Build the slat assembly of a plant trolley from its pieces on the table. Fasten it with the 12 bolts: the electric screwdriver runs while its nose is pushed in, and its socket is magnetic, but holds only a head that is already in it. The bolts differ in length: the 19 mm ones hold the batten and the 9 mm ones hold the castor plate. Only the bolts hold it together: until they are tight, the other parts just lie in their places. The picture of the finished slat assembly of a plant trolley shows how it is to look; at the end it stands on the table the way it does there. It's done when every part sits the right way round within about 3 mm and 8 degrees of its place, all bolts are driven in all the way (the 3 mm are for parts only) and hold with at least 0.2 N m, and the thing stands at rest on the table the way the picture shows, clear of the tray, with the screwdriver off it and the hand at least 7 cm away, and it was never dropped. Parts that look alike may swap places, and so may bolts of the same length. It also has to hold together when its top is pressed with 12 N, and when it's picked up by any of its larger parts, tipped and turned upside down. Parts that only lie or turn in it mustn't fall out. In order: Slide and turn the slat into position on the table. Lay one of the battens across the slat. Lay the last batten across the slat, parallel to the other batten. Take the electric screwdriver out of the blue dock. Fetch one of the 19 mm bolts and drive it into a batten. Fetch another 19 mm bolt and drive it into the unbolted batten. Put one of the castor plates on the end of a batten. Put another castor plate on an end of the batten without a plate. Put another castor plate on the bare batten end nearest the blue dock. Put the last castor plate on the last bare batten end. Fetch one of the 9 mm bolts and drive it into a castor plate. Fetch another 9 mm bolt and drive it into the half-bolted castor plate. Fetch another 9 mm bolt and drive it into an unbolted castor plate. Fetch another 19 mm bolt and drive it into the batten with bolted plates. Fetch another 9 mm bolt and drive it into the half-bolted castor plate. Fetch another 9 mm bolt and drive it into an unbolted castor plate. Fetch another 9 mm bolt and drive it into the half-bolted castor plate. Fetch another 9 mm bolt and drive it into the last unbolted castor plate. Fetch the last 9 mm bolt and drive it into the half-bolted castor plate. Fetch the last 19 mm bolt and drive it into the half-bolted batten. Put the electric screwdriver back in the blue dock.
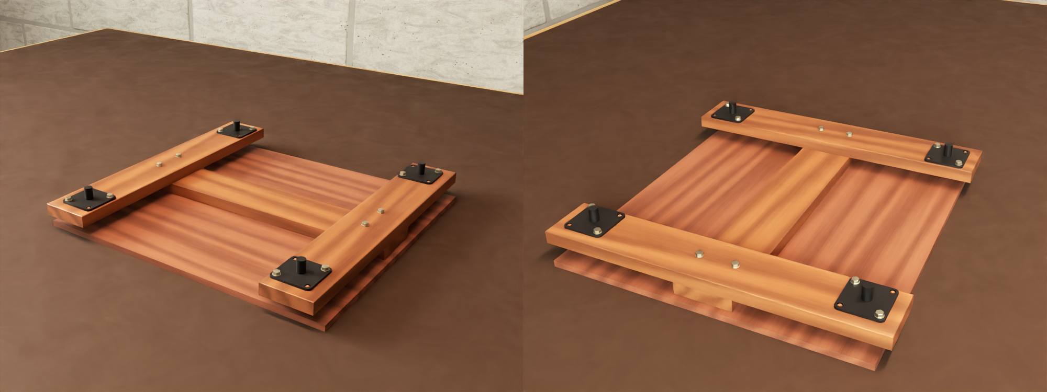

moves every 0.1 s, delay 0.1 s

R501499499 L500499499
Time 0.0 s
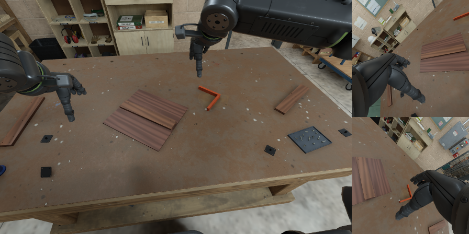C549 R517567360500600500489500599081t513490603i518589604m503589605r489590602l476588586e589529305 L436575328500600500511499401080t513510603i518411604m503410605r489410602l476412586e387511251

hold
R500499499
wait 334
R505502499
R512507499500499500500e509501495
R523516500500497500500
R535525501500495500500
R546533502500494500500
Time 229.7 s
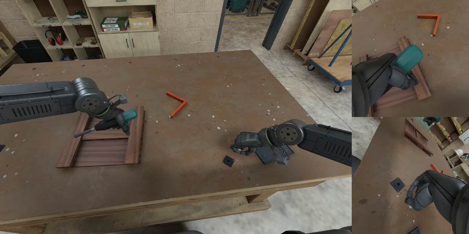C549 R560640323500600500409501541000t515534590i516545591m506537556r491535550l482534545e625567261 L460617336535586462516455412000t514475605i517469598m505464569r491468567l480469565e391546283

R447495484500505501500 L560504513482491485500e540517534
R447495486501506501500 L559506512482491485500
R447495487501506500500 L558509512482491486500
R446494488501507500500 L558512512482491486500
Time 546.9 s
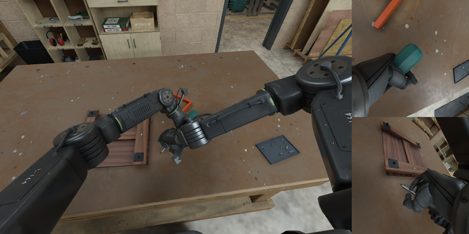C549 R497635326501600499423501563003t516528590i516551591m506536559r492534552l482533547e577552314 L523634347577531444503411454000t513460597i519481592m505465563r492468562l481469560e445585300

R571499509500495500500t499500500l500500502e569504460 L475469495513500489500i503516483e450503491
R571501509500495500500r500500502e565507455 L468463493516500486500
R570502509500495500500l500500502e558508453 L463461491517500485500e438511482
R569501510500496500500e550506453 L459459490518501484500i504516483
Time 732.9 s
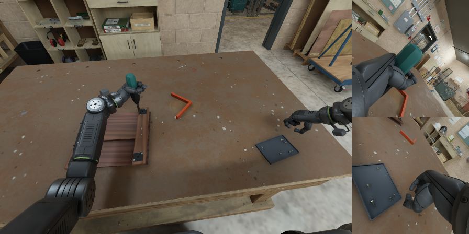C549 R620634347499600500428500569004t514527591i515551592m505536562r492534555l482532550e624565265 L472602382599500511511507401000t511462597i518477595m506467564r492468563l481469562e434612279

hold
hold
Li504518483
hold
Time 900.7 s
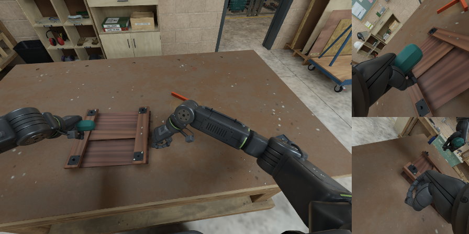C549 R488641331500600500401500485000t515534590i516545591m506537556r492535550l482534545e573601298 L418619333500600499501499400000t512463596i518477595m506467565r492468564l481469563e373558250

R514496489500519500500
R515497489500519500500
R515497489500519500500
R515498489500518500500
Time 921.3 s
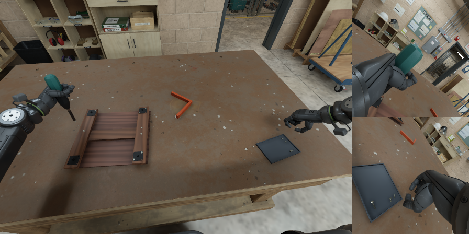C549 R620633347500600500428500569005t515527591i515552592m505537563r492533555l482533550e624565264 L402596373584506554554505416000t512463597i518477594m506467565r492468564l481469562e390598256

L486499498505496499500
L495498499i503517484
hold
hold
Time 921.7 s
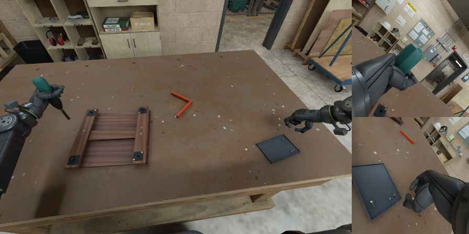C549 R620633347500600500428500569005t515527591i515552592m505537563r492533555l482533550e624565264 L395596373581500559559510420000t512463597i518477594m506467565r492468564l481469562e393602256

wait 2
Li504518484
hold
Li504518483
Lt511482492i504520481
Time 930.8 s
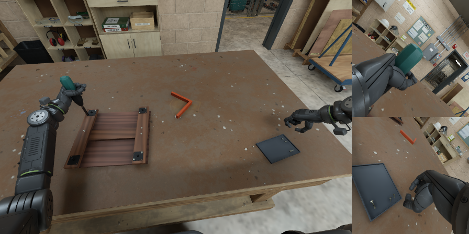C549 R620633347500600500428500569005t515527591i515552592m505537563r492533555l482533550e624565264 L408603385581500559559510420000t512463597i518477594m506467565r492468564l481469562e413610270

hold
hold
L499504499
hold
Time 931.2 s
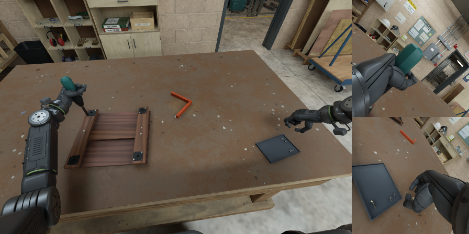C549 R620633347500600500428500569005t515527591i515552592m505537563r492533555l482533550e624565265 L408604385580500559559509420000t512463597i518477595m506467565r492468564l481469562e415610272

Li504518483
hold
hold
hold
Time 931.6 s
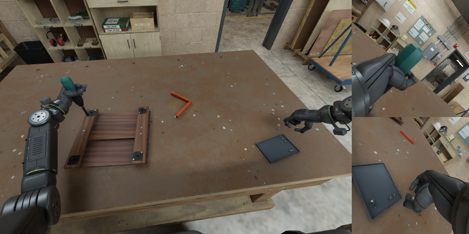C549 R620633347500600500428500569005t515527591i515552592m505537563r492533555l482533550e624565265 L408604385581501559559509420000t512463597i518477595m506467565r492468564l481469562e415610272

hold
hold
hold
L499505499e509503504
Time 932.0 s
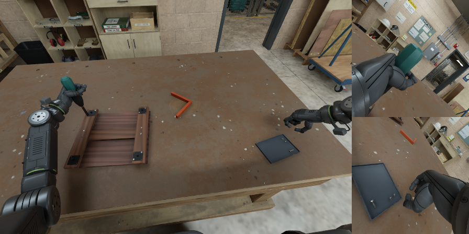C549 R620633347500600500428500569005t515527591i515552592m505537563r492533555l482533550e624565265 L408604386581501559559509420000t512463597i518477595m506467565r492468564l481469562e415610272

Li504518484
hold
hold
Li504519481
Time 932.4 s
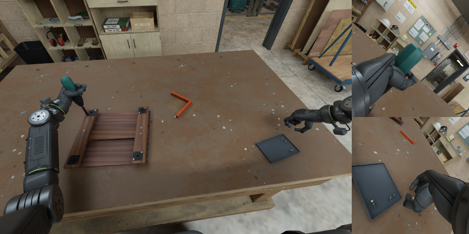C549 R620633347500600500428500569005t515527591i515552592m505537563r492533555l482533550e624565265 L408604386581501559559509420000t511463597i518476596m506467565r492468564l481469562e416611273

Li504520481
hold
Li504518483
Li504519482
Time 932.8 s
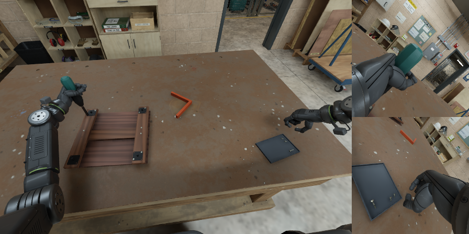C549 R620633347500600500428500569005t515527591i515552592m505537563r492533555l482533550e624565265 L408604386581501559559509420000t512463597i518477595m506467565r492468564l481469562e416611273

hold
hold
hold
hold
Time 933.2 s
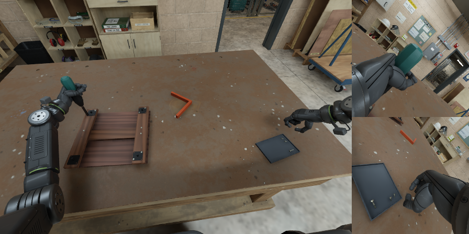C549 R620633347500600500428500569005t515527591i515552592m505537563r492533555l482533550e624565265 L408604386581501559559509420000t512463597i518477595m506467565r492468564l481469562e416611273

hold
hold
hold
hold
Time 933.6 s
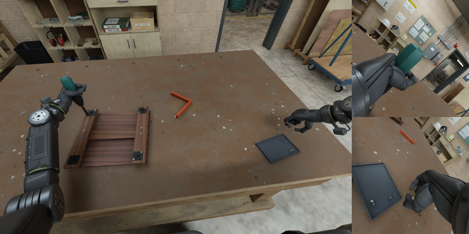C549 R620633347500600500428500569005t515527591i515552592m505537563r492533555l482533550e624565265 L408604386581501559559509420000t512463597i518477595m506467565r492468564l481469562e416611273

Li504518483
hold
hold
hold
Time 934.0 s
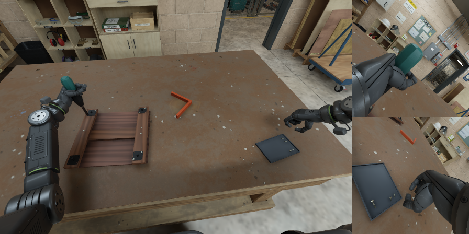C549 R620633347500600500428500569005t515527591i515552592m505537563r492533555l482533550e624565265 L408604386581501559559509420000t512463597i518477595m506467565r492468564l481469562e416611273

hold
hold
hold
hold
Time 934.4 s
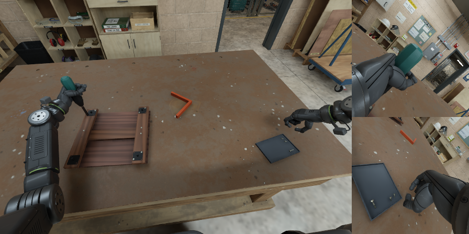C549 R620633347500600500428500569005t515527591i515552592m505537563r492533555l482533550e624565265 L408604386581501559559509420000t512463597i518477595m506467565r492468564l481469562e416611273

hold
hold
hold
hold
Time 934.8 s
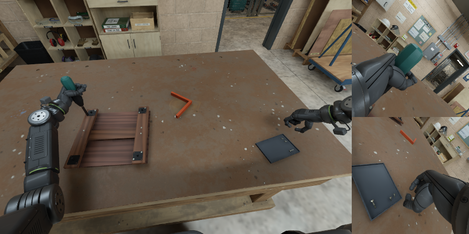C549 R620633347500600500428500569005t515527591i515552592m505537563r492533555l482533550e624565265 L408604386581501559559509420000t512463597i518477594m506467565r492468564l481469562e416611273

hold
Li504517484
hold
hold
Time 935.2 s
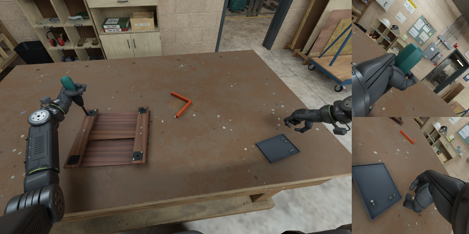C549 R620633347500600500428500569005t515527591i515552592m505537563r492533555l482533550e624565265 L408604386581501559559509420000t512463597i518478594m506467565r492468564l481469562e416610273

hold
hold
hold
hold
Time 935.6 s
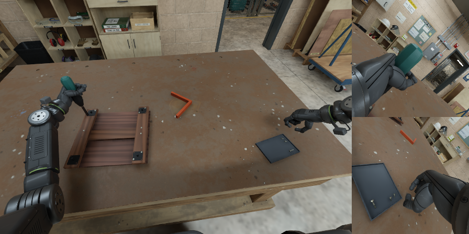C549 R620633347500600500428500569005t515527591i515552592m505537563r492533555l482533550e624565265 L408604386581501559559509420000t512463597i518477594m506467565r492468564l481469562e416611273

hold
hold
hold
Li503517484
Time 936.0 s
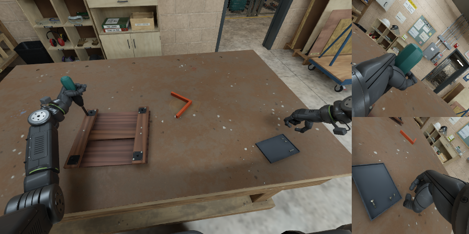C549 R620633347500600500428500569005t515527591i515552592m505537563r492533555l482533550e624565265 L408604386581501559559509420000t512463597i518477594m506467565r492468564l481469562e416611273

hold
hold
hold
Li504518483
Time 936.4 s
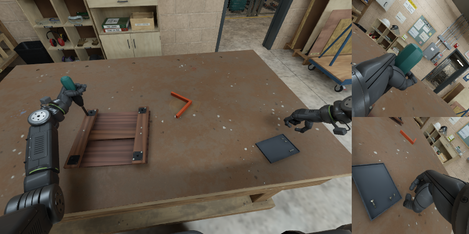C549 R620633347500600500428500569005t515527591i515552592m505537563r492533555l482533550e624565265 L408604386581501559559509420000t512463597i518477594m506467565r492468564l481469562e416611273

hold
hold
hold
hold
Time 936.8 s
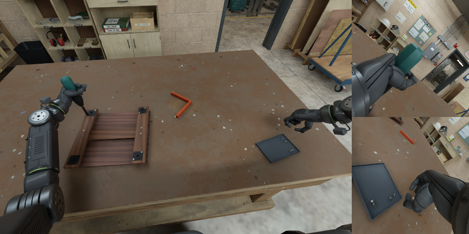C549 R620633347500600500428500569005t515527591i515552592m505537563r492533555l482533550e624565265 L408604386581501559559509420000t512463597i518477595m506467565r492468564l481469562e416611273

hold
hold
Li504518483
hold
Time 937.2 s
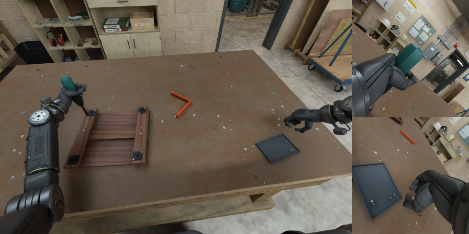C549 R620633347500600500428500569005t515527591i515552592m505537563r492533555l482533550e624565265 L408604386581501559559509420000t512463597i518477595m506467565r492468564l481469562e416611273

hold
hold
hold
hold
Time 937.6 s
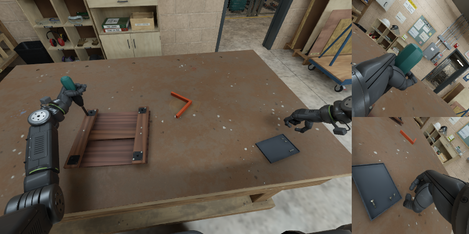C549 R620633347500600500428500569005t515527591i515552592m505537563r492533555l482533550e624565265 L408604386581501559559509420000t512463597i518477595m506467565r492468564l481469562e416611273

hold
hold
hold
Li504517484
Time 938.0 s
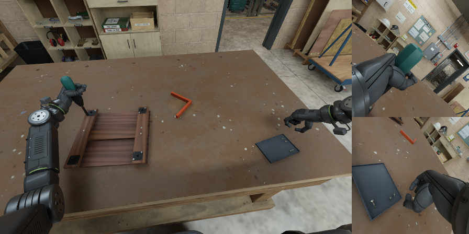C549 R620633347500600500428500569005t515527591i515552592m505537563r492533555l482533550e624565265 L408604386581501559559509420000t512463597i518477594m506467565r492468564l481469562e416610273

R499499499500502500500
R499499499500505500500
R500500498500510500500
R501499497500515500500
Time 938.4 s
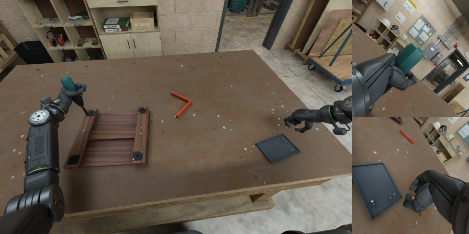C549 R620633347500600500429500570005t515527591i515552592m505537563r492533555l482533550e624565264 L408604386581501559559509420000t512463597i518477594m506467565r492468564l481469562e416610273

R503499496500520500500
R503500495500523500500
R503501494501525500500
R503502493501526500500
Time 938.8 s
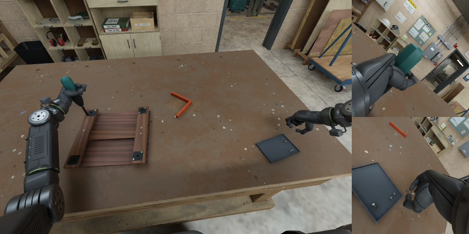C549 R621633346500600499443500582005t515527591i515552592m505537563r492533555l482533550e625561261 L408604386581501559559509420000t512463597i518477594m506467565r492468564l481469562e416611273

R503503493501526500500
R503504493500526500500
R503506494500526500500 Li503517485
R503507495500526500500
